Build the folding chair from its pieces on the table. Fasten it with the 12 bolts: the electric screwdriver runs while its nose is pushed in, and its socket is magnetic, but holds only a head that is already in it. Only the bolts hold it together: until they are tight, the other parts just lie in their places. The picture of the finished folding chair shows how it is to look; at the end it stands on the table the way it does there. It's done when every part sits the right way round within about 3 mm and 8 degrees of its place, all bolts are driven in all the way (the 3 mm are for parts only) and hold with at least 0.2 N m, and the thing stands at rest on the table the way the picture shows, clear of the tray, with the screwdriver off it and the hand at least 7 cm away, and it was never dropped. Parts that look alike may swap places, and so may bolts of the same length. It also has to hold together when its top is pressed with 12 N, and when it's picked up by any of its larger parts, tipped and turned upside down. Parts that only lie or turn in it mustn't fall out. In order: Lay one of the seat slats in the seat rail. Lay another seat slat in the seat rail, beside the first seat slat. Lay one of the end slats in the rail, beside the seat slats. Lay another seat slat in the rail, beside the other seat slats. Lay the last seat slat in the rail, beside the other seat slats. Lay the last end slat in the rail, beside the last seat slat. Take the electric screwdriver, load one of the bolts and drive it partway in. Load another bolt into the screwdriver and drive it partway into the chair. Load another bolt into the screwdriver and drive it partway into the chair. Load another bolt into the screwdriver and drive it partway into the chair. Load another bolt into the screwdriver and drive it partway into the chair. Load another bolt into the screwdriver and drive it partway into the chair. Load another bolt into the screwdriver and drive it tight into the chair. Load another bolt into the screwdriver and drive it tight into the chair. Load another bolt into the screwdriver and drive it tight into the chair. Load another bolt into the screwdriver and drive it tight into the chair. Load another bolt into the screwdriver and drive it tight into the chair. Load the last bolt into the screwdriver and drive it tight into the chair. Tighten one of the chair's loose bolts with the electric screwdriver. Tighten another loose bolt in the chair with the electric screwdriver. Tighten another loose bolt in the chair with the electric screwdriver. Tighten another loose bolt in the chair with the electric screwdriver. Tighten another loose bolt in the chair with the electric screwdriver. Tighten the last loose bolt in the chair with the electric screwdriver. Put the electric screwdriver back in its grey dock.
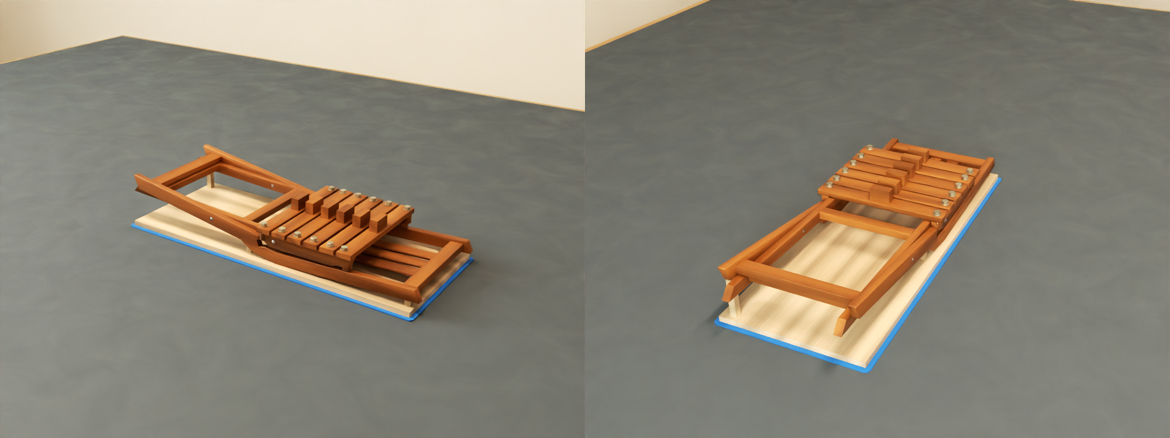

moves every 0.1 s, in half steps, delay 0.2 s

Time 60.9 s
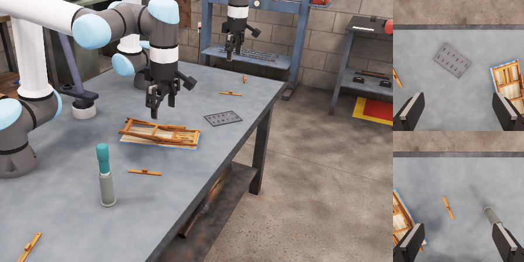C530 R478624482498600500453499412085 L541620595500600500453500412085

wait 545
R499506503
R496514506500502500460
R491528509500508500460
R485544518500516500460
R477560527500528500471
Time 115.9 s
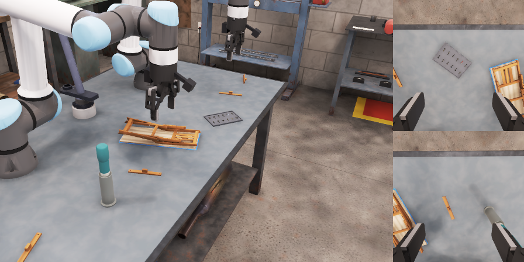C530 R478626482498600500452499412073 L541620595500600500453500412085

R471572533499544498500
R467580539499558498500
R464578544500562500500
R465576541500562500500
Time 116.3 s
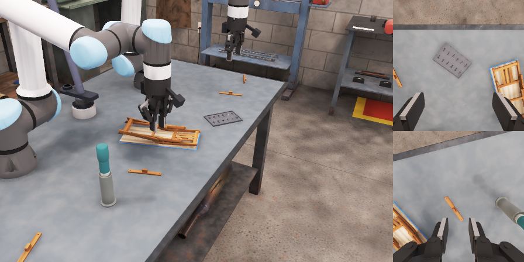C530 R472640489499600500430499428028 L541620595500600500453500412085

R467578539499562498500
R470582535499564498500
R471582533499564498500
R475582527502558499500
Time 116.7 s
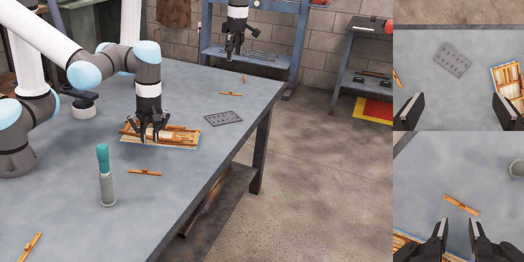C530 R465658497499600500405499469028 L541620595500600500453500412085

R480582523501550497500
R489572516499534498500
R491562509500520500500
R495546504
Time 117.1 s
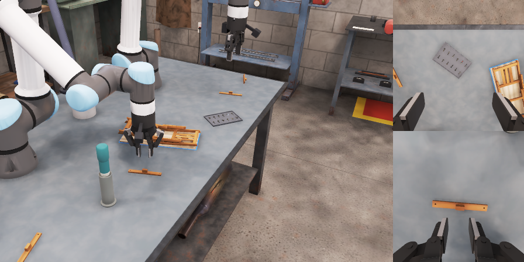C530 R460676503499600500400499509028 L541620595500600500453500412085

R498528501
R500516500
hold
hold
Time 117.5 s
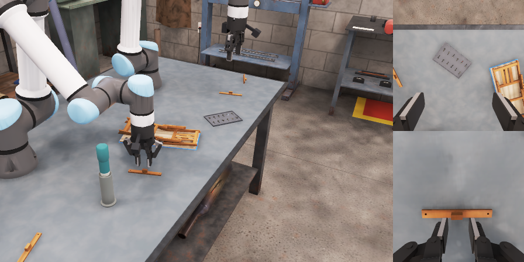C530 R459684504499600500401499515028 L541620595500600500453500412085

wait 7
R502504499
R502512499
R501518502
R501518502
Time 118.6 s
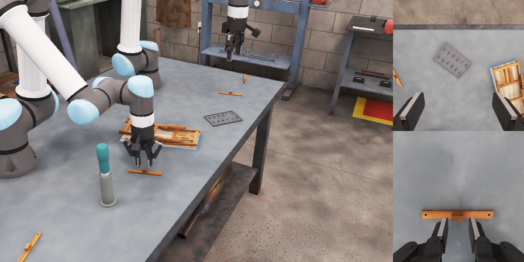C530 R459685504499600500401499515028 L541620595500600500453500412085

R500516500
R500514500
R502510499
R502506499
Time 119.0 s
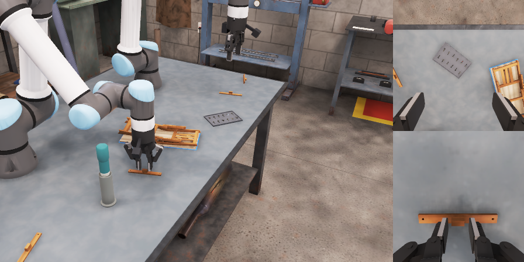C530 R459689504499600500401499515028 L541620595500600500453500412085

R500502500
R500500500500502500500
R500500500500502500472
R500500500
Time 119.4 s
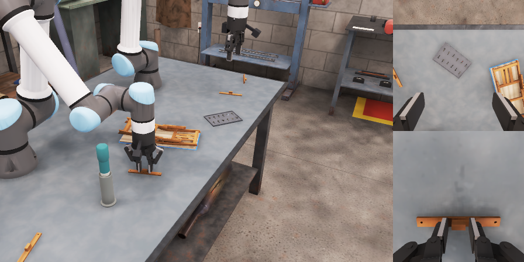C530 R460691504499600500401499515028 L541620595500600500453500412085

hold
hold
hold
hold
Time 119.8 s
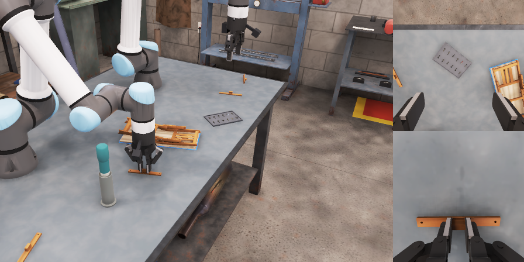C530 R460690504499600500401499516017 L541620595500600500453500412085

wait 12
R500498500 L501500502
R500494500 L503504508
R500486500 L506510519500498500500
R503470501500498500500 L511518534501490502500
R504458505500492500500 L516524549501482502460
R504450520500478500500 L522532564501472504460
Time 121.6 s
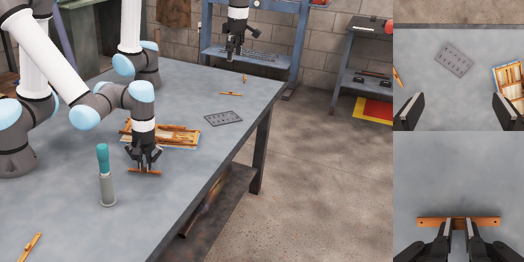C530 R460688504499600500401499516017 L542622599500600500455500411085

R510446535500466500500 L528536577501462504460
R515452552498454501500 L530538585502458506460
R518460566501446502500 L529538587502456506471
R520466573501444502500 L529540592504456505500
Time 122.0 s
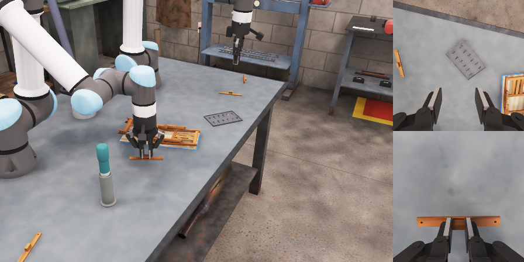C530 R461677509500600499400500496017 L547629614497600500477499403037

R520472571500446500500 L529538592506458504500
R520478578500446500500 L532540595506458504500
R518484580502446499500 L532542590506458504500
R518488580502446499500 L532542590506458504500
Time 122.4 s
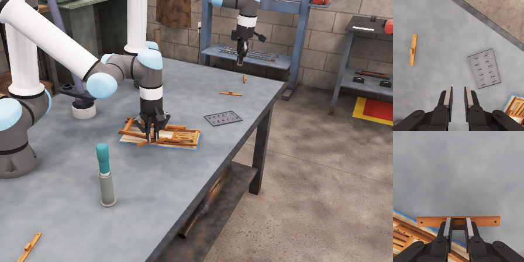C530 R466670525499600499411499455017 L554638634492600501510502401016

R520490580502446499500 L530542591506458506500
R520494580500444500500 L530540589506458506500
R521496575500444500500 L530542589508458504500
R522504571500444500500 L529540587509458503500
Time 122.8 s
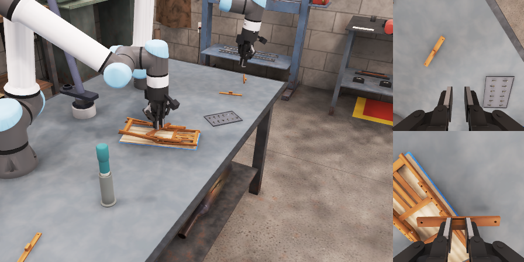C530 R470667543500600499437499423017 L561647654487599501541506409016

R520516567502444499500 L532542589510458505500
R513532552502454499500 L532542590508458506500
R508544535502468499500 L531546593510458505500
R502546518499484498500 L529546592509456503500
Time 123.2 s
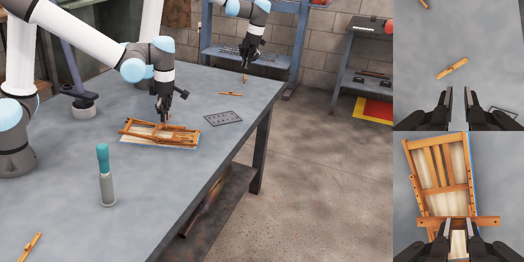C530 R474669558499600499474499403017 L567656673483598502567513427016

R500540506499494498500 L528548590511454503500
R499528503 L527550586512454504500
R500516500 L524554585513454506500
R500506500 L518556574512458504500
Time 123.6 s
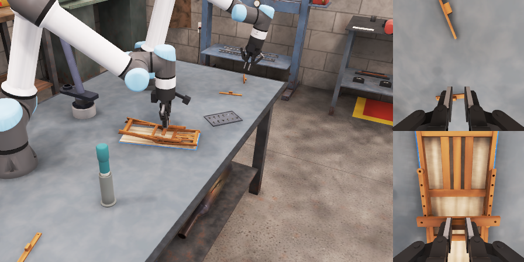C530 R475679562500600499485499401017 L573666693478598502587520456016

L513560557511464503500
L504556539509476501500
L495548523504488501500
L495532510502496499500
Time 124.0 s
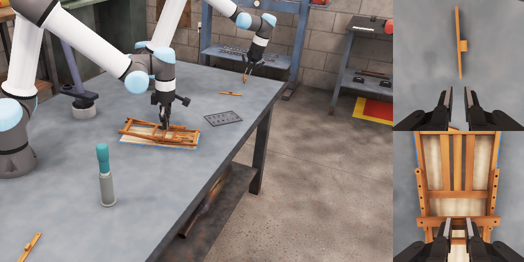C530 R475680562500600499485499401017 L577679708474596503595527485016

L497522503502498499500
hold
hold
hold
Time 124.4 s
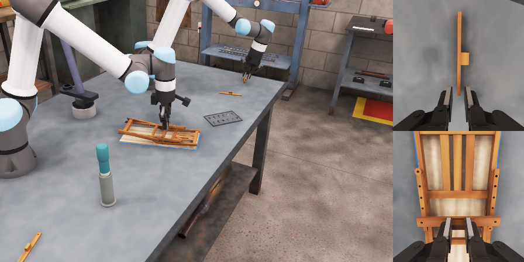C530 R475680562500600499485499401017 L576686711473596503596527490016

hold
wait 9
R500502500 L498504501
R501506502 L498512501
R499508503 L496518501
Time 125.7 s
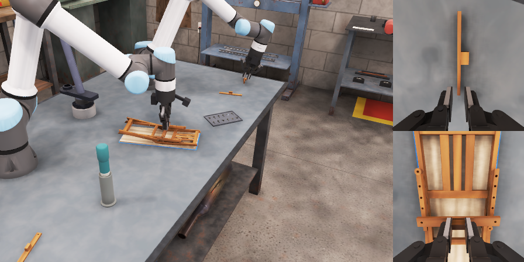C530 R475680562500600499485499401017 L576686710473596503596527490016

R498508501 L496518501
R500506500 L496514501
R500504500 L496512501499500498500
L496510501
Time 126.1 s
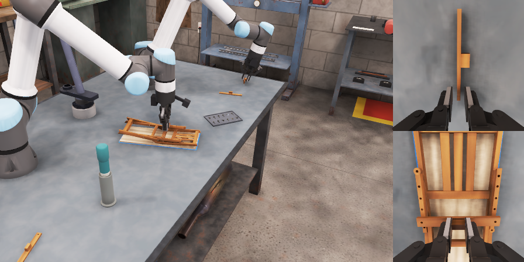C530 R475681562500600499485499401017 L575689711473596503596527490016

hold
L500502500
L500500500500500500484
hold
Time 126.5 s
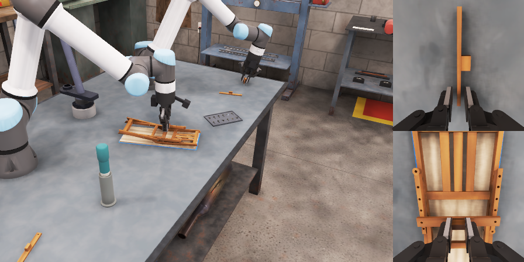C530 R475682562500600499485499401017 L575691711474597503596526489016

L500500500
hold
hold
hold
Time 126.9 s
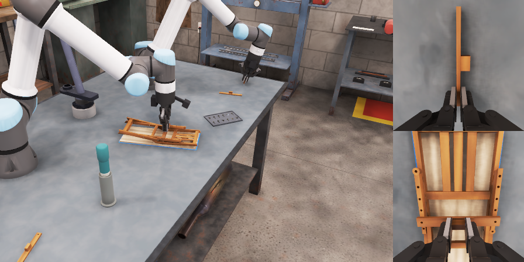C530 R475682562500600499485499401017 L575691711474597503596526489004

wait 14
R500502500501500502515
R500502500501500502511
hold
hold
R500498500
R500492500 L500492500
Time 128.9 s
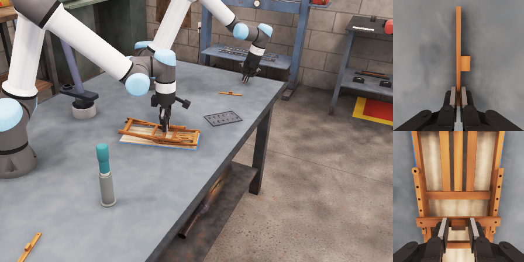C530 R474682562499600499485499401028 L575691711474597503596526489004

R501484502 L499480498500502500500
R501472502 L494460494499506503500
R501458504501498497500 L485446486493512504500
R506444513505492496500 L471438470486526509500
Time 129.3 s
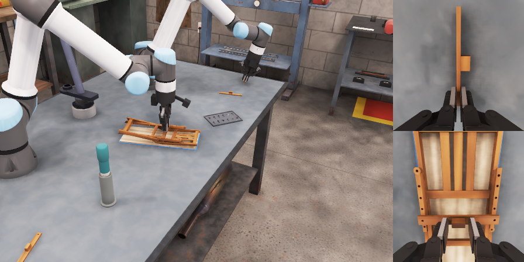C530 R474680562499600499485499401028 L575689711474597503596526489004

R514436523511484494500 L454438452478538516500
R522436533515478493500 L444444439474542517500
R529434543516474490500 L440450434472544516500
R534440552517472488500 L437452432469544515500
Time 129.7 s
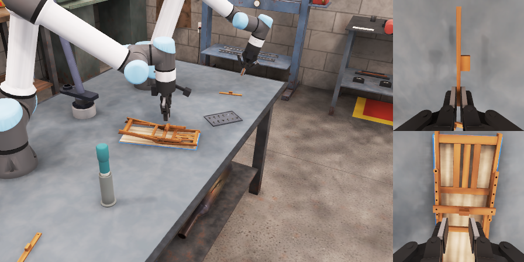C530 R476669565502600504491504400028 L568676704468595499590530469004

R535448554518472485500 L438454434469540515500
R537454555518472484500 L438458434469538515500
R541456560517470482500 L437460430466538513500
R542462564517470482500 L439466430466538511500
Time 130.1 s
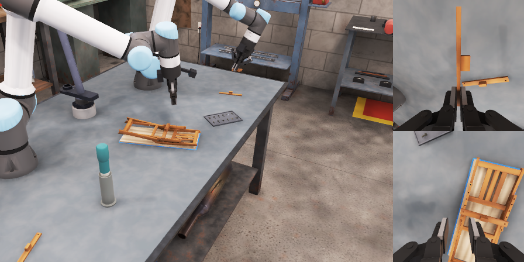C530 R483656575509598517513516402028 L555666690458590491572527436004

R544466568516470480500 L440468429465536510500
R546476567516472478500 L443470430465534508500
R545486565516474478500 L446472432463534508500
R539508554513478481500 L446474432463534508500
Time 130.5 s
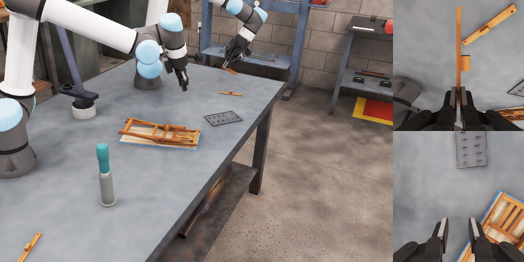C530 R492647589516594531537524410028 L542658675448584484548513413004

R532522546510484486500 L446478432462532506500
R520530534508490491500 L447480431461530504500
R511530521 L445480430460530505500
R506524513 L445484430457528504500
